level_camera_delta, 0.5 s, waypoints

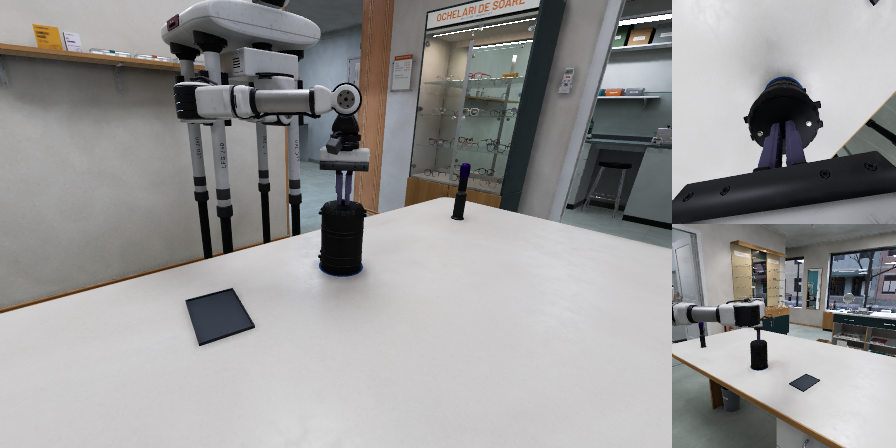R 24 198 732, 0 100 0, -100 0 9, 7. Base. Camera 377, 1 34 94, 100 -3 0

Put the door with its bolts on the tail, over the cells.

R500503500500500500498 B500500500
